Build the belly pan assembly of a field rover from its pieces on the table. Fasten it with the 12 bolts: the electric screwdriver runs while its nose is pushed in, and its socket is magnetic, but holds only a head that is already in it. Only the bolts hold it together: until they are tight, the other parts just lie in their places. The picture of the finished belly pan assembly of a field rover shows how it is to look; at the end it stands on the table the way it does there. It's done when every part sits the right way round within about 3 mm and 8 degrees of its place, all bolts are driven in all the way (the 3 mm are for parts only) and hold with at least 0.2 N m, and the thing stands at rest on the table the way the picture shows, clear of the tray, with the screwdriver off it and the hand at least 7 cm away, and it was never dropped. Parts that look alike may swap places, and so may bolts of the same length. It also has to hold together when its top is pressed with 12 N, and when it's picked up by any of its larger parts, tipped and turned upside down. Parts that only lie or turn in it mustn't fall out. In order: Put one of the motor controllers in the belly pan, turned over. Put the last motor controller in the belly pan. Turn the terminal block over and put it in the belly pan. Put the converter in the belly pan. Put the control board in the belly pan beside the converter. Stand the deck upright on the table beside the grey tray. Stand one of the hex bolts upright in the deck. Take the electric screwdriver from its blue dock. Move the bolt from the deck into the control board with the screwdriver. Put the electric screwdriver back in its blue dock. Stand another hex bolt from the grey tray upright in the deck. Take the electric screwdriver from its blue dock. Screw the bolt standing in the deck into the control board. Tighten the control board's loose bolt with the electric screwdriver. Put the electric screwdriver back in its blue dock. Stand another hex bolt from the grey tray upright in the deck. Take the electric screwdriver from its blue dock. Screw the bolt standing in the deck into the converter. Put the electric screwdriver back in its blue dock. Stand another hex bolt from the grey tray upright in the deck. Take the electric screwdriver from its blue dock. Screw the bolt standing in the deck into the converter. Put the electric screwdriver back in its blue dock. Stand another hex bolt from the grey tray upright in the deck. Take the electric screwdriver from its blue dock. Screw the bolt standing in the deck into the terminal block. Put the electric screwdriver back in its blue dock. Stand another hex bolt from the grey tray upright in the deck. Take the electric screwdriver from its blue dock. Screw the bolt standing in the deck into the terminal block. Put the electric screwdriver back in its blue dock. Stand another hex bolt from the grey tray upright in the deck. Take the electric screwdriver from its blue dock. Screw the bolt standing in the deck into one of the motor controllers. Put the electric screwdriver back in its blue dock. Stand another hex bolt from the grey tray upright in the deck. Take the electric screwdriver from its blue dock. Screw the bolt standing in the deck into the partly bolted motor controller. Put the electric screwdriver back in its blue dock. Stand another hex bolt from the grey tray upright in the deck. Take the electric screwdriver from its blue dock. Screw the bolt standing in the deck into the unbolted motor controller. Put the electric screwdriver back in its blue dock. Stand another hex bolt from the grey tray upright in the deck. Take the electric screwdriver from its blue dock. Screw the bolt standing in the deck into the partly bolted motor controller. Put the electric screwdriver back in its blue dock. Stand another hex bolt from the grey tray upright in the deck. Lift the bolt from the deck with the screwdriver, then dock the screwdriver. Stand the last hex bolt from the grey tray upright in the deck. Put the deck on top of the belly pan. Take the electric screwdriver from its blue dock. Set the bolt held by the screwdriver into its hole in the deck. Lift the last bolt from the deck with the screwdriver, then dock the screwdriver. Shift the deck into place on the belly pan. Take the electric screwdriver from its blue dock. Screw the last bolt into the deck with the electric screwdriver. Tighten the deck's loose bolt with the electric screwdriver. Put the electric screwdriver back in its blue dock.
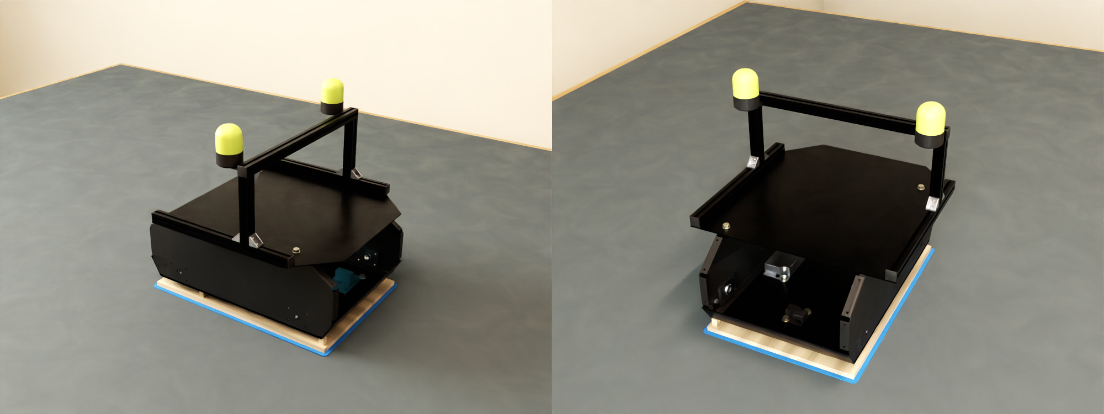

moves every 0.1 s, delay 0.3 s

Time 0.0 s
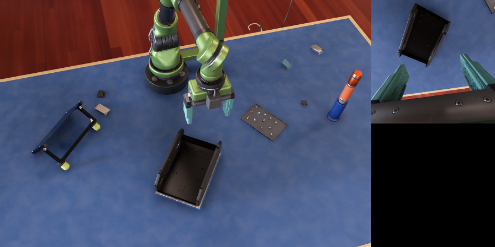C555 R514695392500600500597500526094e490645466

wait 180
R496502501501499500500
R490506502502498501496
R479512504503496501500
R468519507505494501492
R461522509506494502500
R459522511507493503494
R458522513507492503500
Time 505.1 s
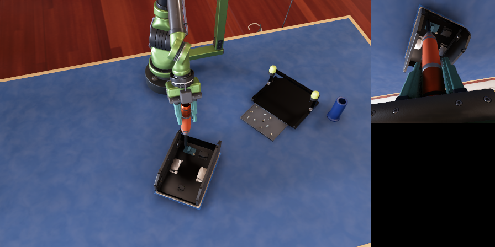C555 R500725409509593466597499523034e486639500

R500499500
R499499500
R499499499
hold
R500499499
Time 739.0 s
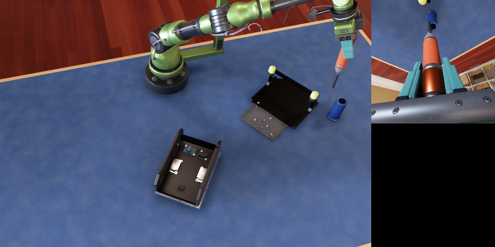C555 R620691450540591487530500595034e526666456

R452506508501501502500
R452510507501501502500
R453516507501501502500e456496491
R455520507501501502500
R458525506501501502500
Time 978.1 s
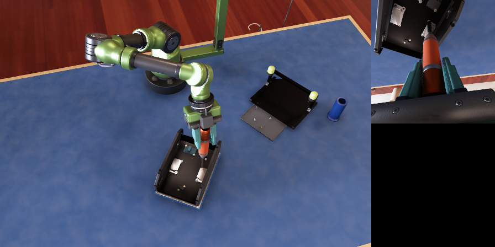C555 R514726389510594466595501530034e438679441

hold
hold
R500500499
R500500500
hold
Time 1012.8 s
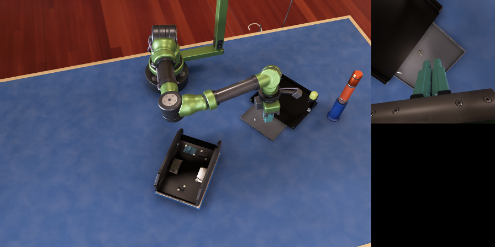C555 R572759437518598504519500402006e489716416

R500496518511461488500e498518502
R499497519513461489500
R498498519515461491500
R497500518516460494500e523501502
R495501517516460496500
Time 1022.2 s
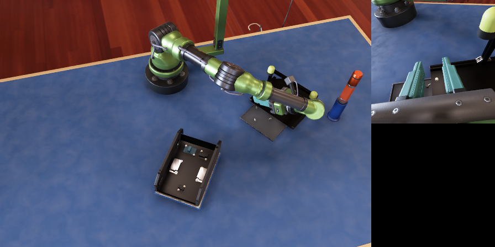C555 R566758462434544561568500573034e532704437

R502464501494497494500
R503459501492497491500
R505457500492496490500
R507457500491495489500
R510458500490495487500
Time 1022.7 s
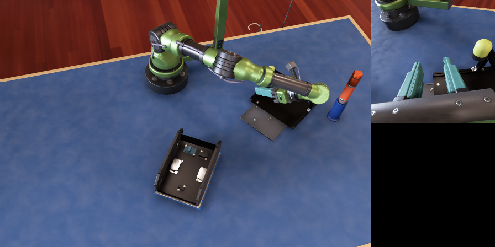C555 R566747463435552556566500575038e530693438

R514460498489494486500
R520462496489494484504
R526464494488494483500
R531467492488493481506
R536470490488492480500
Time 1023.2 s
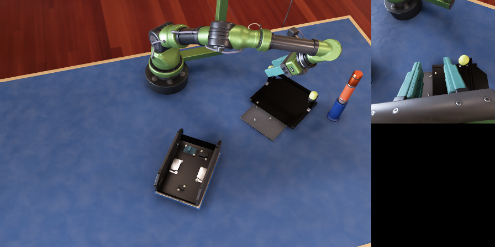C555 R572722462448577536558500582038e525673447

R540474488488493479500e510499514
R543479487488493478500
R546484487489493478504
R549490489490493479500
R550497490492493480500
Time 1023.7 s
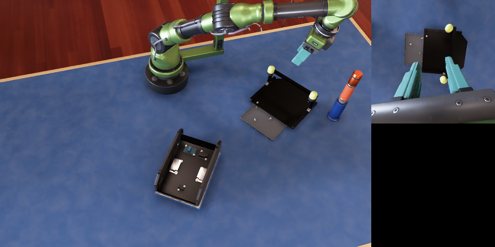C555 R591705457478597511546500589044e528667458

R550504489493494481500
R549510488494495483503
R546513490495495485500
R540513491496496487500
R529511493497497490500
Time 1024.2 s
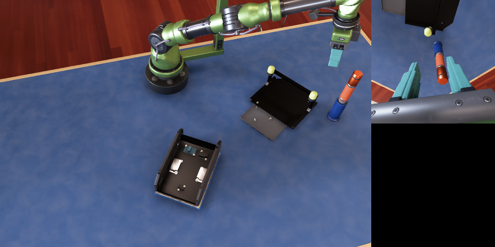C555 R615701452512599496535500594048e536671462

R518508496498498494500
R509504498
hold
hold
hold
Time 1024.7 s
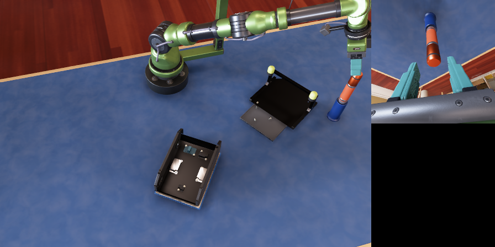C555 R633707448532594490529500596051e542679465

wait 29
R502505500
R505515499
R508526497e502512489
R511535497
R511536497
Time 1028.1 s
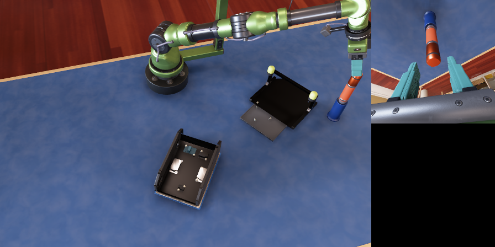C555 R634707447532594490529500596051e543680465

R508531498
R504524498
R501517500
R500510500
hold
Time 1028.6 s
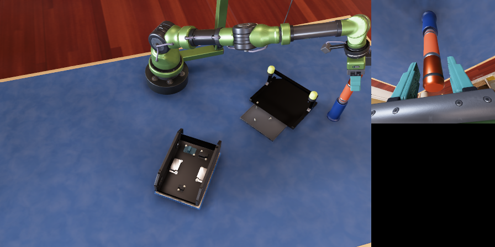C555 R639725446532594490529500596051e545687461

hold
R500500501500500500460
R500500501500500500460
R500500500500500500460
hold
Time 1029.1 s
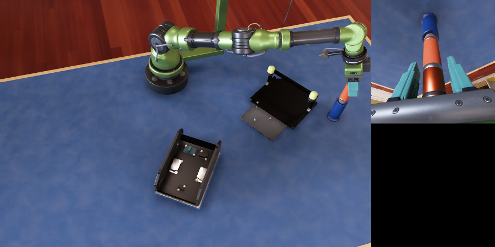C555 R639730446532594490529500596051e544689458

R500500500500500500460
R500500500500500500466
hold
hold
hold
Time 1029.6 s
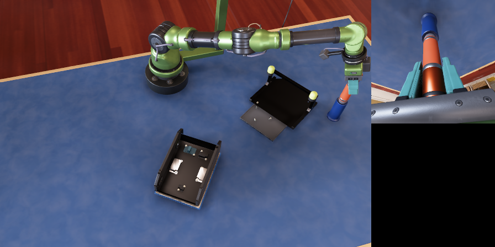C555 R639730446532594490529500596034e544689458

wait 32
R500498500
R500496499
R500490499
R500484500500500499500
R499478500499500498500
R497475500498500497500
R495473501498500496500
R494470501499500495500e486485491
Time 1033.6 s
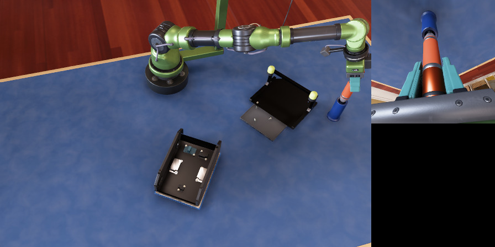C555 R639725446533594490529500596034e545688460

R494467502499500495500
R493466503499500496500
R489467506500501496500
R482470512500501495500
R474476517499502493500
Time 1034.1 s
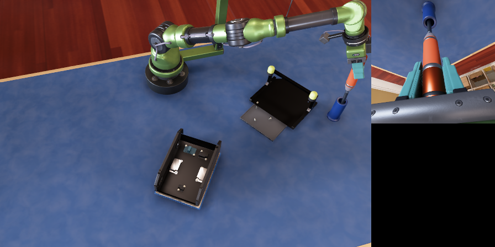C555 R636709447541590487529500596034e539680457

R467484521499502492500e454476477
R463491522499502491500
R461500523498502491500
R461508524498501491500e454487486
R462515522499501491500
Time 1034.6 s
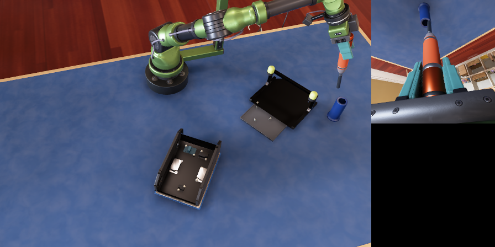C555 R623696455552584484532498595034e522667450

R464518517499502492500
R466517507499501494500
R467514496e468504488
R464511486501501501500
R461510482501501505500
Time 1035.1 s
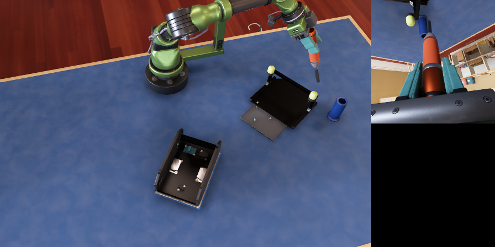C555 R602703466565573480534496594034e497660443

R458514488503500511500e471508491
R455518495504500515500
R453519499504500517500
R454520501504499518500
R460521502504499516500e487505497
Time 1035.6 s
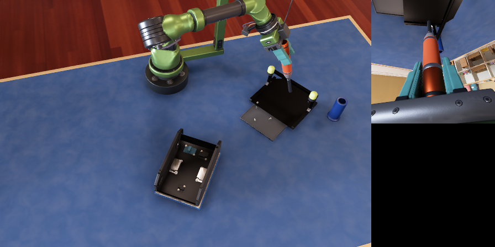C555 R581711460557580482535497594034e479663438

R470519501503500512500
R483514500502500507500
R492509499
R497504499
R499500500500500501500
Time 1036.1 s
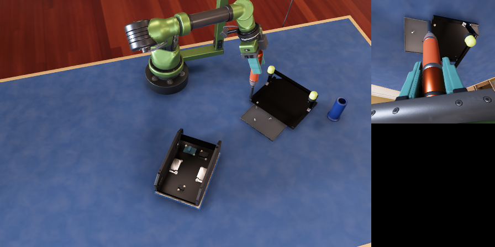C555 R560722460534593487535501594034e469665437

R500499500
hold
hold
hold
hold
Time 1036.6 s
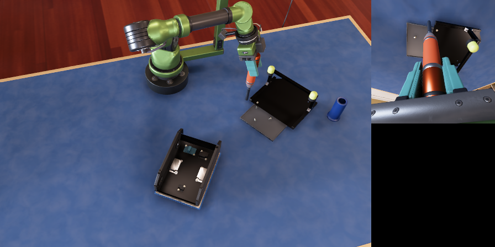C555 R559724460532594487535501594034e469665437

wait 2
R502500500
R507501501
R514502502
R519504502
R520506501
R517506501
R514505501e514503497
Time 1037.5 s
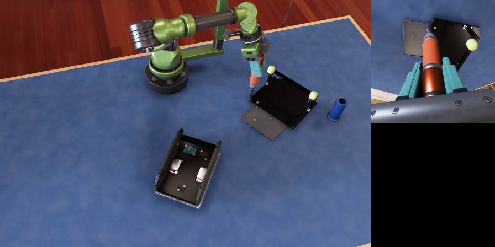C555 R563725460532594487535501594034e472664437

R508503500
R502502500
hold
hold
hold
